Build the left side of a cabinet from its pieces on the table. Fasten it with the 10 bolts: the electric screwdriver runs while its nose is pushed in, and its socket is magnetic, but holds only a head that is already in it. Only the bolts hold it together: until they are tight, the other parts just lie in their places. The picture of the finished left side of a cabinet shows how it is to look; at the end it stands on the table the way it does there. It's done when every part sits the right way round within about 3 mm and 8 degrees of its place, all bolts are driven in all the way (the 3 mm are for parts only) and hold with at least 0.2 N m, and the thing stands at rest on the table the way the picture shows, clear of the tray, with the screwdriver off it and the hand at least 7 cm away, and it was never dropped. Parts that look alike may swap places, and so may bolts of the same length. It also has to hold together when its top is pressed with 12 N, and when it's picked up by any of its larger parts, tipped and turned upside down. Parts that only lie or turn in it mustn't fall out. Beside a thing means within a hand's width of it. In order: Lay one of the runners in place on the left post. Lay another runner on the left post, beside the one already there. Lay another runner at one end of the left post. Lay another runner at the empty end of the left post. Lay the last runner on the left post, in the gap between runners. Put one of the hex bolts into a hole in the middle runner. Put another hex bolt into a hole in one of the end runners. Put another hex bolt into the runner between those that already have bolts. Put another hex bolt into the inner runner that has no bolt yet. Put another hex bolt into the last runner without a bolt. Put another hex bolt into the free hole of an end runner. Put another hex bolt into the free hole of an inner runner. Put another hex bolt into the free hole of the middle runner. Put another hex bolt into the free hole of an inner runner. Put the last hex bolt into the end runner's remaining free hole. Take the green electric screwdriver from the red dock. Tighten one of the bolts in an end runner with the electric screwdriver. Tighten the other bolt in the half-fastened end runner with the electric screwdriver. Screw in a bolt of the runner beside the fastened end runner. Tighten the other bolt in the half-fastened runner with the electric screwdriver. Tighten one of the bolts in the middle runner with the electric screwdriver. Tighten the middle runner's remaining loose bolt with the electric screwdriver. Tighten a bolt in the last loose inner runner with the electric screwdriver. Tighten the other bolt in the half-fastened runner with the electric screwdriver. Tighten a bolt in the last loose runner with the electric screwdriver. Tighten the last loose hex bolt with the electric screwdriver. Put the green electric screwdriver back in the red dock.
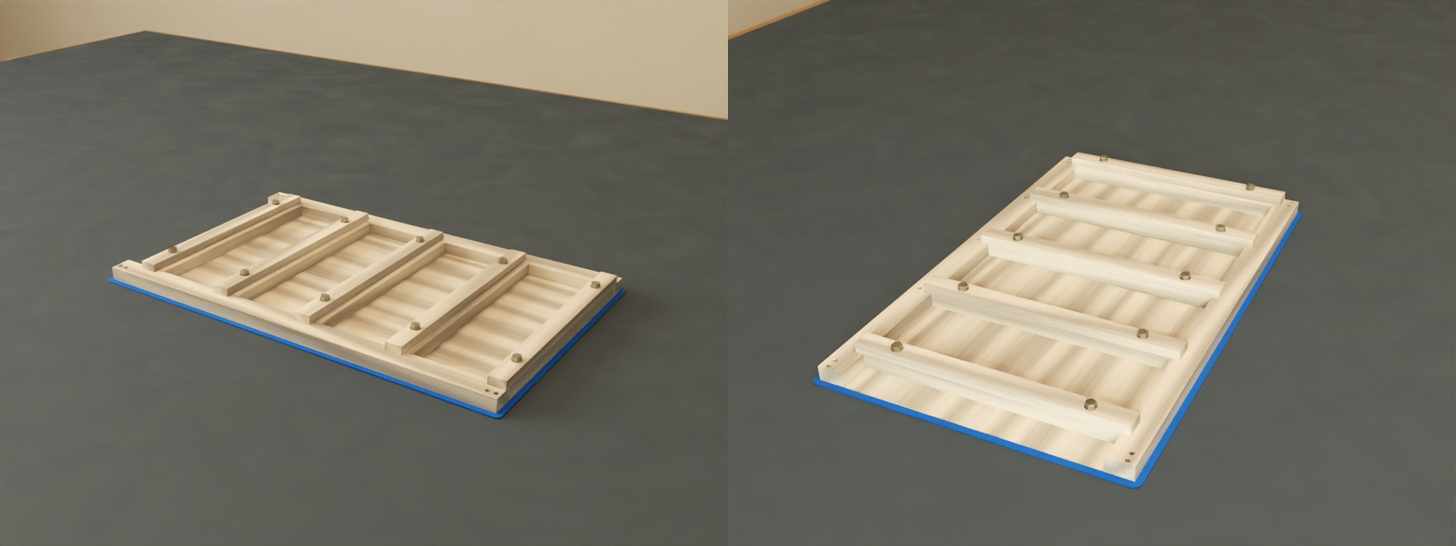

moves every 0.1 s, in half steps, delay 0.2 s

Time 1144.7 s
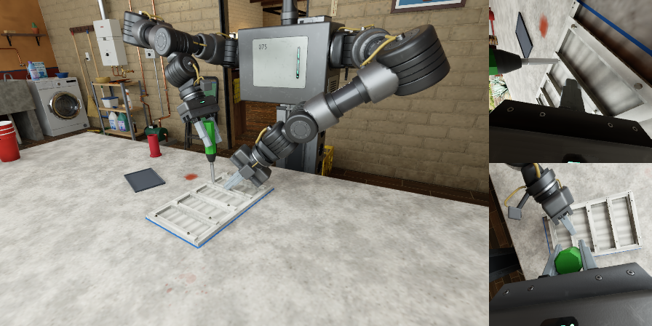C523 R477559426536589473440500420031e414481491 L484591419431570518568571482000e580507385

hold
hold
R499510499
hold
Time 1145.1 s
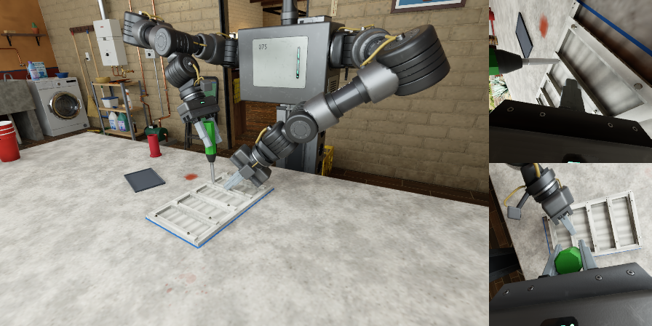C523 R477560426536589473440500420031e414481491 L484591419431570518568571482000e580507385

hold
R497508500
hold
hold
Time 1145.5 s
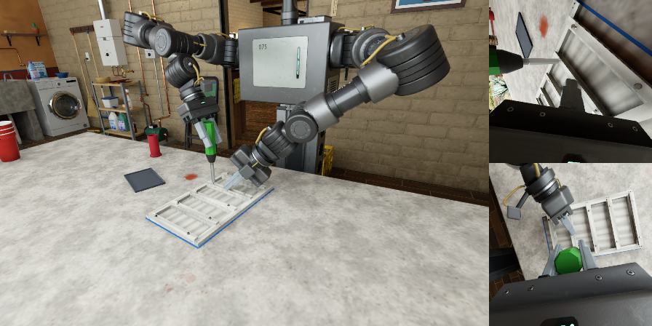C523 R477560426536589473440500420031e414481491 L484591419431570518568571482000e580507385

hold
R497510500
hold
hold
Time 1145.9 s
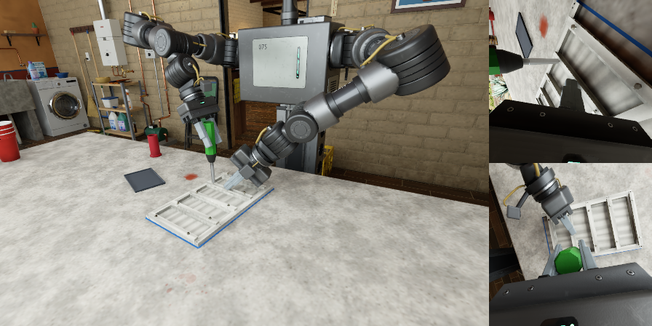C523 R477560426536589473440500420031e414481491 L484591419431570518568571482000e580507385

hold
hold
R499510499
hold
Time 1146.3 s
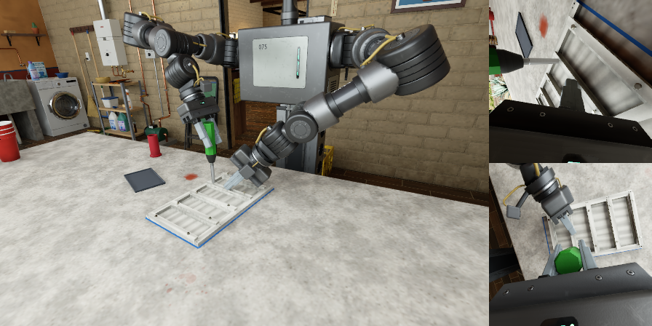C523 R477560426536589473440500420031e414482491 L484591419431570518568571482000e580507385

hold
hold
hold
R499510499
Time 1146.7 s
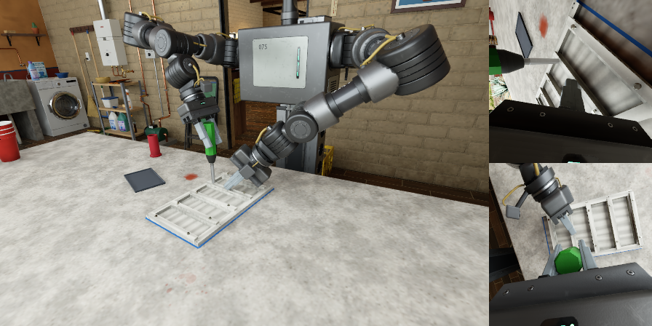C523 R477560426536589473440500420031e414482491 L484591419431570518568571482000e580507385

hold
hold
hold
hold
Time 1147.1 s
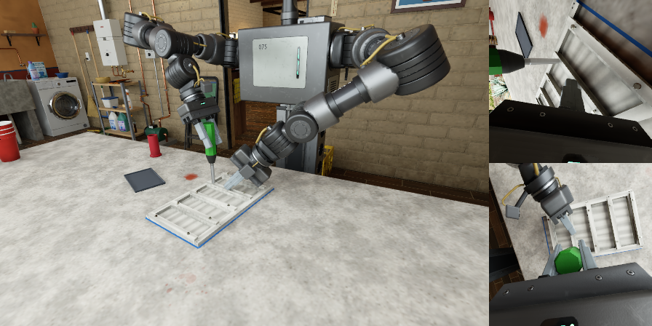C523 R477560426536589473440500420031e414482491 L484591419431570518568571482000e580507385

R499510499
hold
hold
hold
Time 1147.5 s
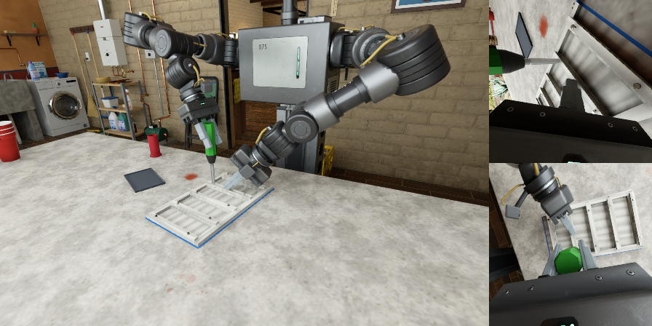C523 R477561426536589473440500420031e414482491 L484591419431570518568571482000e580507385

R499510499
hold
R497510500
hold
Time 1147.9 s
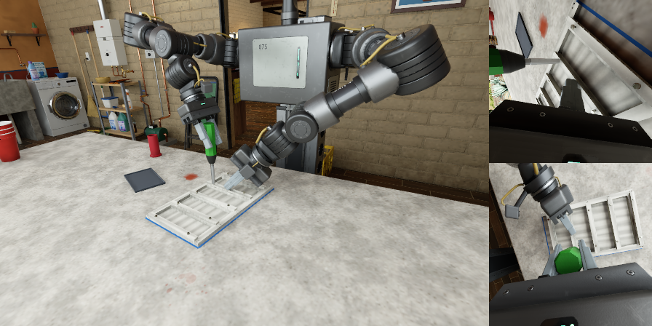C523 R477561426536589473440500420031e414482490 L484591419431570518568571482000e580507385

R499510499
hold
hold
hold
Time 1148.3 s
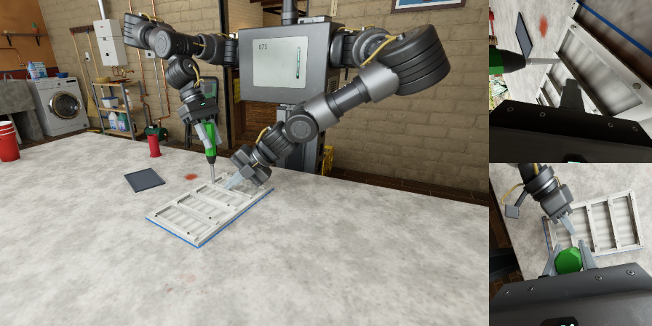C523 R477561426536589473440500420031e414482491 L484591419431570518568571482000e580507385

hold
R499508499500502500500
hold
hold
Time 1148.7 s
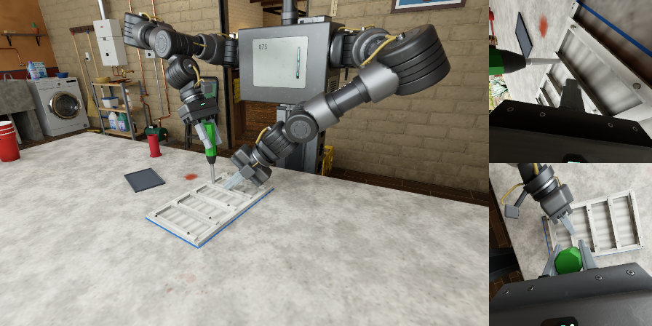C523 R477561426536589473440500420031e414482491 L484591419431570518568571482000e580507385

hold
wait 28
R499506499
R499502499
R499492499
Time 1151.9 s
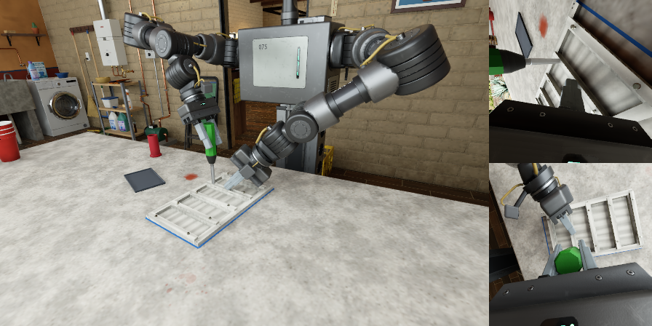C523 R477561426536589473440500420031e414482491 L484591419431570518568571482000e580507385

R499484499
R500476497 L497504500
R504466493e508472500 L497498500
R514472477 L503488508
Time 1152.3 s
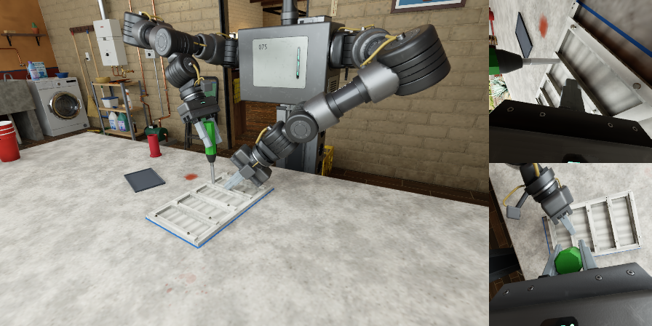C523 R477560426536589473440500420031e414481491 L484591419431570519568571482000e580507385

R529482456 L513476521
R546490442 L529476539e513482499
R563496436 L541484555
R575498444 L543500556
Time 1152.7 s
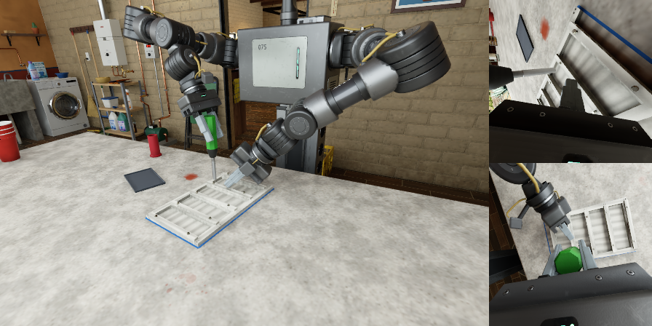C523 R480554421536589473440500420031e418477488 L485589421432571519568570482000e580505385

R582500457 L538514549
R569498473 L524520530
R552498484 L511524514
R528498494 L501520504e507530501
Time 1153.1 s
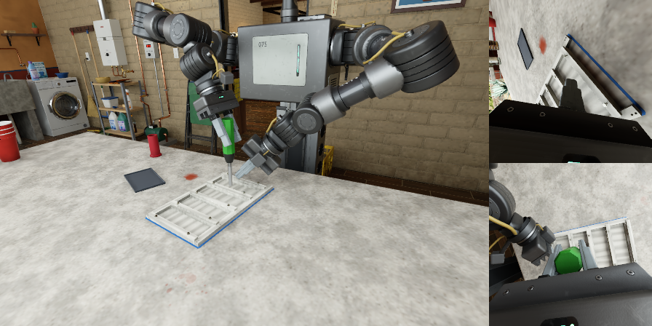C523 R494554410536590473440500420031e431478476 L492588431432571518568571482000e584506384

Re510498499 L499512501
L500508500
hold
L499508501
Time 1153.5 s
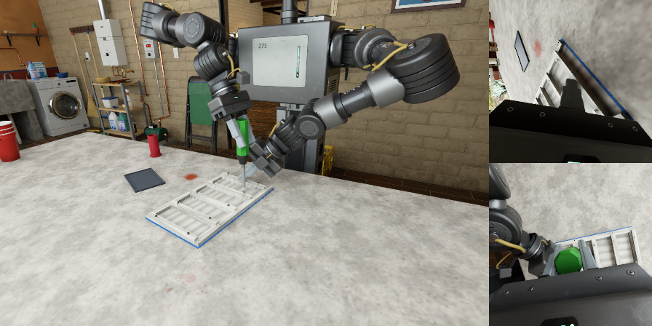C523 R501554408536589473440500420031e436478473 L494591432432571518568571482000e586511384

hold
hold
hold
hold
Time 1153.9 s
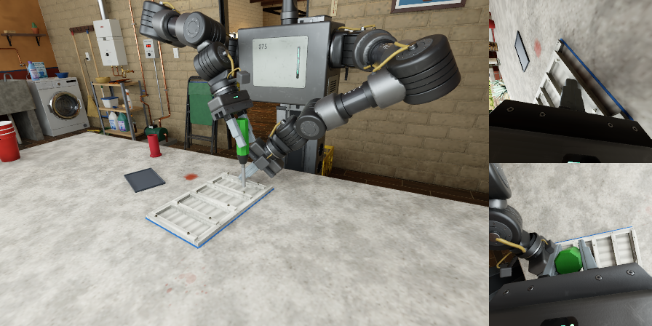C523 R501554408536589473440500420031e436478473 L494591432431570518568571482000e586511384

hold
hold
hold
hold
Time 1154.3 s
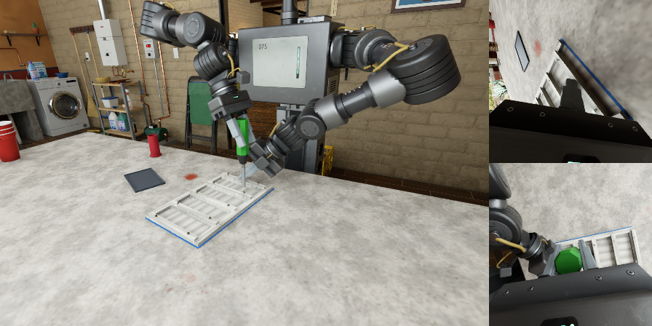C523 R501554408536589473440500420031e436478473 L494591432431570518568571482000e586511384

hold
hold
hold
hold
